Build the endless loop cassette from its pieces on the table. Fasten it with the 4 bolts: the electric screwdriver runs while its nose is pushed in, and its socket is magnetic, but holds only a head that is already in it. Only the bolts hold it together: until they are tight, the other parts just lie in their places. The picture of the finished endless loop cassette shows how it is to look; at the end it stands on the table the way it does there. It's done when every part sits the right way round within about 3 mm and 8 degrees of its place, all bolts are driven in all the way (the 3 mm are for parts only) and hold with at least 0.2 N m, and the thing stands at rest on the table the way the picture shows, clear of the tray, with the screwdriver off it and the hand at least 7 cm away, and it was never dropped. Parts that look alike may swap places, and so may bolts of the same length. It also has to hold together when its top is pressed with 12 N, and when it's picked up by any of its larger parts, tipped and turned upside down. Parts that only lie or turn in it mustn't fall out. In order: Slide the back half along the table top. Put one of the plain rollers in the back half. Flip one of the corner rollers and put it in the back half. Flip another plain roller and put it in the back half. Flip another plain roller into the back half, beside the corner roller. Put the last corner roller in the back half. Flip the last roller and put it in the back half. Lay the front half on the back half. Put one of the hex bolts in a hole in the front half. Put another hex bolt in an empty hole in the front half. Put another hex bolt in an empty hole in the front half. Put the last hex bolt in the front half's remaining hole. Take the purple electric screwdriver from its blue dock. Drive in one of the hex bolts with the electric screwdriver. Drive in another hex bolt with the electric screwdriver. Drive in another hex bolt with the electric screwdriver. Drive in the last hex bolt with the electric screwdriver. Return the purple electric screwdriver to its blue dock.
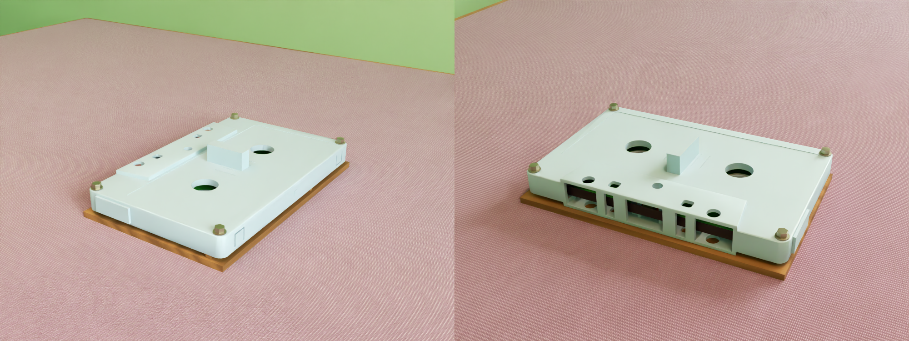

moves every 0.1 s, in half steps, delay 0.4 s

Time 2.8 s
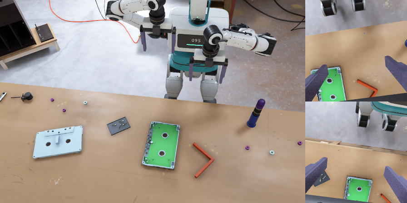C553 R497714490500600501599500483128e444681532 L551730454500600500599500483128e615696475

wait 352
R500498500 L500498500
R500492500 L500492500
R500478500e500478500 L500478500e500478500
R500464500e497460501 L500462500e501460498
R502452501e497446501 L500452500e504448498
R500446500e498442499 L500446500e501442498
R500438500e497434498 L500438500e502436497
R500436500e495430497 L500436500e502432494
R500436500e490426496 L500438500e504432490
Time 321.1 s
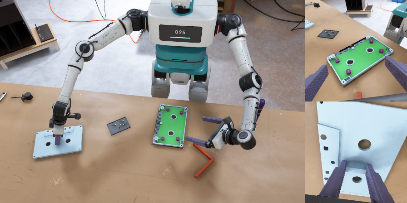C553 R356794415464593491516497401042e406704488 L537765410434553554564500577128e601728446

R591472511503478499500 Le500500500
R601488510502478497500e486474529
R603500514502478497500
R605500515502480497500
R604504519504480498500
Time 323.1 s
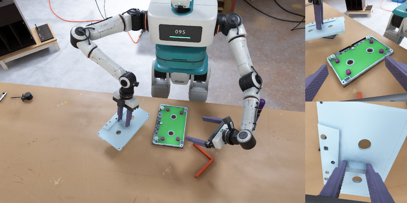C553 R453778428482595473581499441042e408685487 L536765410434553554564500577128e601727446

R601498513499478502500
R605498515500478500500e570496454
R603500516497478501500
R603500514497478501500
R592514512497480501500
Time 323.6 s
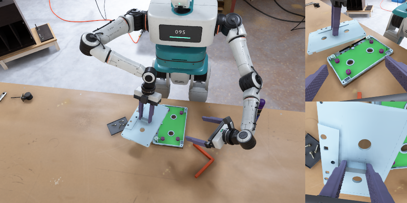C553 R481778431486594469591500459042e423685473 L537765410434553554564500577128e601727446

R571536508497480501500
R543548504497484501500
R516544501498490499500
R503530499
hold
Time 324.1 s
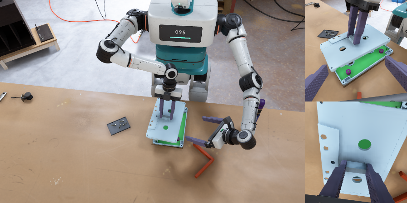C553 R507782435491593465597501477042e443688462 L537765410434553554564500577128e601728446

R500502500
hold
hold
hold
hold
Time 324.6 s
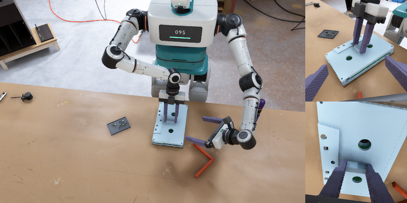C553 R509789435493593464598500482042e445692461 L537765410434553554564500577128e601728446

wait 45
R500500500
R503502499502500501500
R503506499504500500500
R503506499
R500506500503500499500
R501506503
R501504503
R498502503
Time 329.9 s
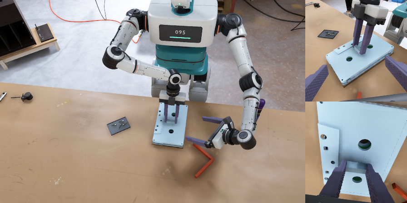C553 R509790435493594466598501482042e446693461 L537765410434553554564500577128e601728446

hold
R496502502
R496502500503500499500
hold
R497502498
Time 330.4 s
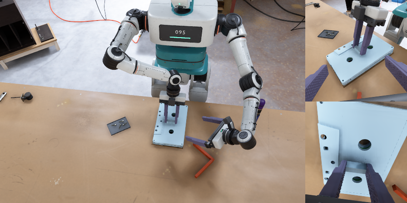C553 R509791435493594466598501482042e446693461 L537765410434553554564500577128e601728446

R499500494
hold
R500500496
R502502497
R504502498
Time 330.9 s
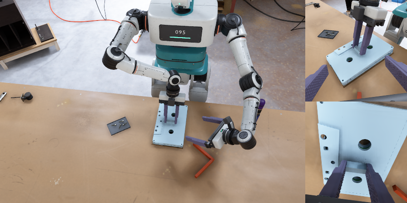C553 R509791435493594467598501482042e446693461 L537765410434553554564500577128e601728446

R504500500
R503500502
R502500504
R501500506
R500500504500500500500
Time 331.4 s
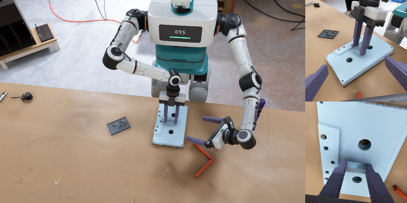C553 R509791435492594466598501482042e446694461 L536765410434553554564500577128e601728446

R498500503498500499500
R496500502
R497502501499500502500
R497502501498500503500
R497502501497500501500
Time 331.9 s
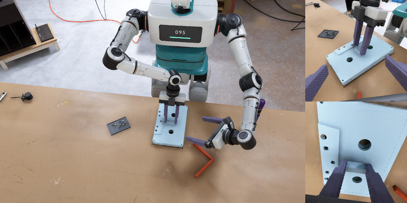C553 R509791435493594465598501482042e446694461 L537765410434553554564500577128e601728446

R498502499497500501500
R498504496
hold
R497504493
hold
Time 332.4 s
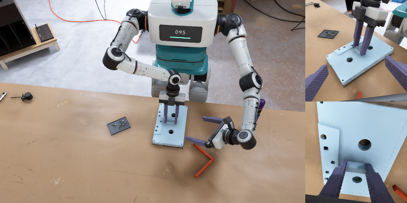C553 R509792435493593464598501482042e446694461 L537765410434553554564500577128e601728446

R498502496
hold
R498502499
L500500500
hold
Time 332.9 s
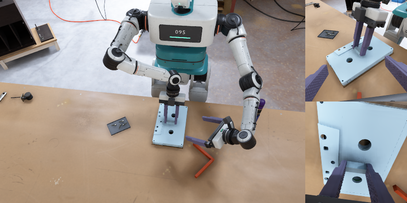C553 R509792435493593464598501482042e446694461 L537765410434553554564500577128e601728446

hold
hold
hold
hold
hold
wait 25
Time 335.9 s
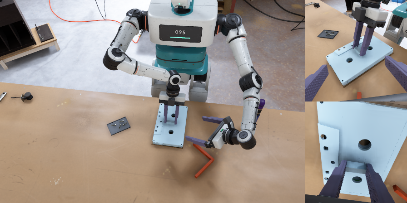C553 R509792435493593464598501482042e446694461 L537765410434553554564500577128e601728446

hold
hold
hold
hold
hold
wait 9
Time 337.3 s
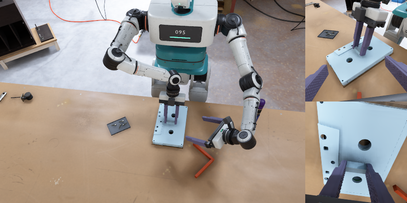C553 R509792435493593464598501482042e446694461 L537765410434553554564500577128e601728446

hold
hold
hold
hold
hold
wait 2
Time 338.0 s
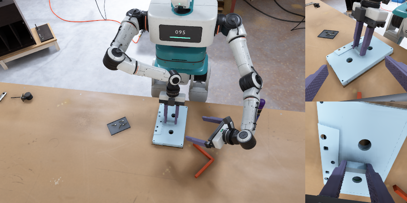C553 R509792435493593464598501482042e446694461 L537765410434553554564500577128e601728446

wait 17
R498502499500500500514
hold
hold
hold
hold
R501500498
R501490498
R500470500
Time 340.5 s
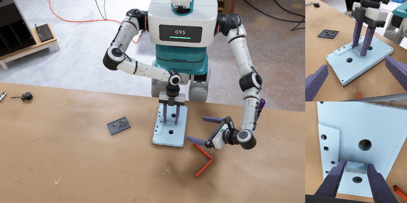C553 R509792435493593464598501482056e446695461 L537765410434553554564500577128e601728446

R494444501502504501500
R487424501503508499500e481446511
R467428503504510498505
R431458503506512499500
R404488502506514499503
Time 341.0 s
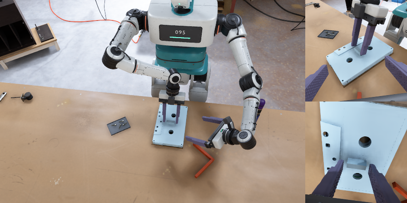C553 R508786435492593464598501481056e445690461 L537765410434553554564500577128e601728446

R394500503506514499500
R393504508504512498500
R393504508504512498500
R394506506506512499500
R392508505504512500500e432500568
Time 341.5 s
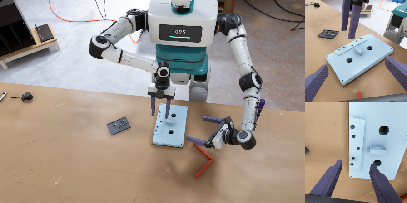C553 R489776435490595469595500470061e427683471 L537765410434553554564500577128e601727446

R392508505504512500503
R395504504504512500500
R399504502504514500504
R405502503504512500500
R421504504503510499500
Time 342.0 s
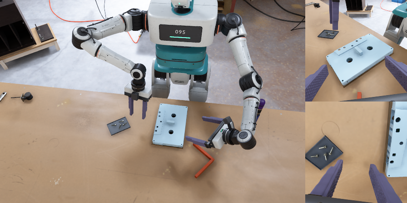C553 R460777437489596474591499460059e406684490 L537765410434553554564500577128e601727446

R444504502502508501500
R466504502
hold
hold
hold
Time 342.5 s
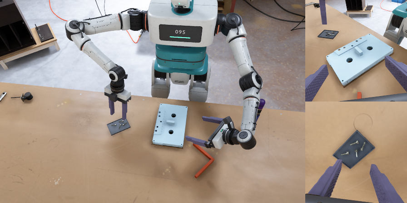C553 R437779438488597478587500451063e396687506 L537765410434553554564500577128e601727446

hold
R500500500
hold
hold
hold
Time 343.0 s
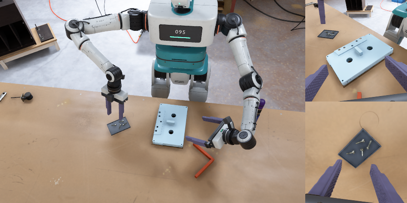C553 R435779438487597478587501450063e396688506 L537765410434553554564500577128e601727446

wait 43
R498500499500504500495
R497504498501512503500
R495508497500518507485
R495510497500524512500
R493512496499530513475
R492514495498534515500
R490514496498534515489
R490512496496532517500
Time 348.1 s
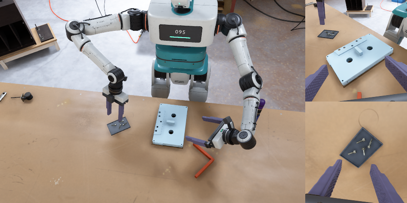C553 R434780438480596480580505440048e398687501 L537765410434553554564500577128e601727446

R492512497494532517495
R492512497492532516500
R493512500492532516500
R494514501491532518500
R496514502491532518500
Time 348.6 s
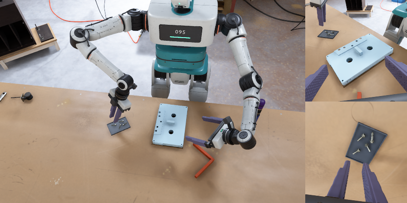C553 R431784437460591487556512418022e406689489 L537765410434553554564500577128e601727446

R496514502489530517500
R496514502488528519500
R495512504487528520500
R496512502485528519500
R494512501486524517500
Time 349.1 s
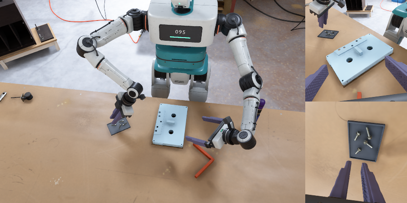C553 R429787437443582494526511404022e415694478 L537765410434553554564500577128e601727446

R497514501490518512500
R499520502493512507500
R499518502497506505500
hold
hold
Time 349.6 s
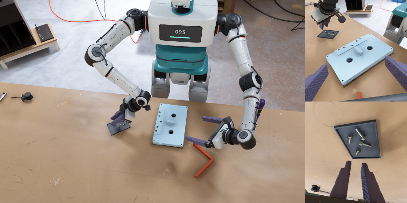C553 R428791438430571500502502400022e424700471 L537765410434553554564500577128e601727446

hold
hold
hold
hold
hold
hold
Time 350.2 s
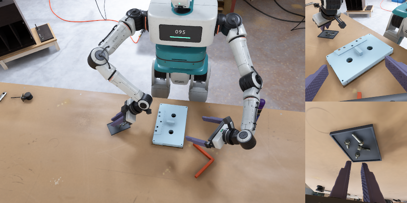C553 R428793438428569501499501400022e425703470 L537765410434553554564500577128e601727446

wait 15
R500502500499502502494
R500508500
R500512500500504500500
R500512500501504498504
R502512501
R502512501
R499510502
R500508500
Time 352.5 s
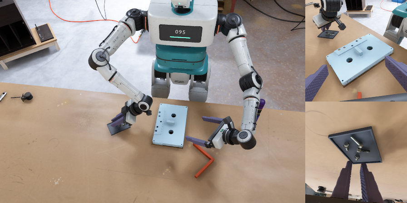C553 R428795438428569503496501400016e426704470 L537765410434553554564500577128e601727446

R500508500
R500506500
R500504500
R500504500
R500504500
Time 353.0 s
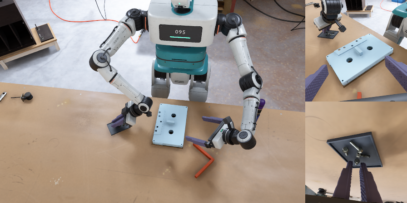C553 R428798438428569503496501400016e427706469 L537765410434553554564500577128e601727446

hold
R501504498
R501504498500500500483
R499500502
R499500502
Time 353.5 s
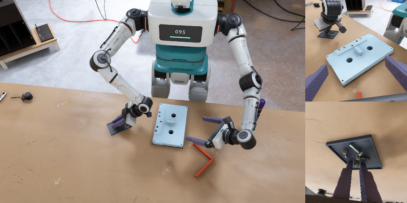C553 R428798438428569503496501400016e427706469 L537765410434553554564500577128e601727446

hold
hold
hold
hold
hold
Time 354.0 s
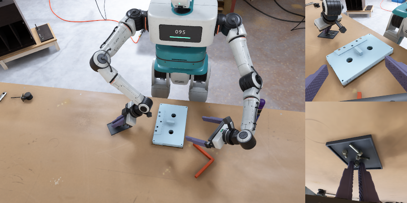C553 R428798438428569503496501400010e427706469 L537765410434553554564500577128e601727446

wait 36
R500494500
R500478500499500494500
R503460499497500486500
R507448500496502476500
R510446499496502469500
R518452495495502466500
R530464486497502465500
R545478474497502465500
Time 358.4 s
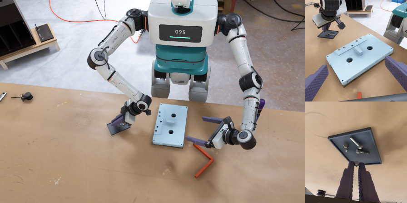C553 R428792438433574502497499400010e420700473 L537765410434553554564500577128e601727446

R558490466495502463500
R565496466495502463500
R568496465495502463500
R568494465495504463500
R569492463496504462500
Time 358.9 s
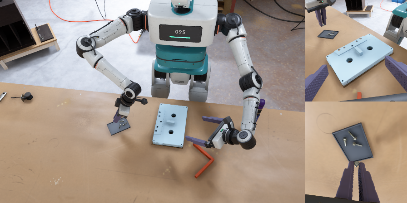C553 R437783434461592499494497400010e411694482 L537765410434553554564500577128e601727446

R569492463498502463500
R569492463497502465500
R569492463495502463500
R567490462496502462500e506516494
R568490460498502463500
